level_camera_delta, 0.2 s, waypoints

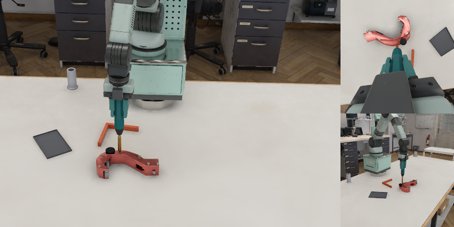R -128 887 1309, 0 100 0, -100 0 4, 32. Camera 1091, 3 56 83, 100 -5 0

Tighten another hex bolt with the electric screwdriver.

R500496500500500500468
